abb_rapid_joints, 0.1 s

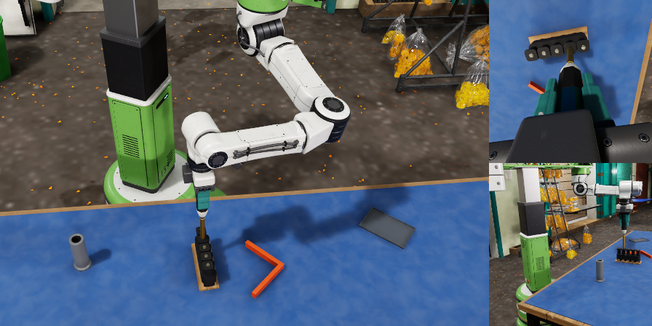R joints 37 83 84 98 -84 -97 12, 354 -467 247, 0 0 -100, -55 83 0, 30. Torso joints 434. Base. Camera 751 -1339 1275, -23 69 -68, 93 36 5
MoveAbsJ [37.3,83.0,83.7,97.7,-84.0,-97.3,12.2], vmax, fine, tool0;
g_MoveTo 29.8;
Set_torso [434.2];
Set_base [0.0,0.0,0.0];

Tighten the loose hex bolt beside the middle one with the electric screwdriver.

MoveAbsJ [37.2,82.8,83.9,97.9,-83.8,-97.2,12.1], vmax, fine, tool0;
g_MoveTo 0.0;
Set_base [0.2,0.1,0.0];
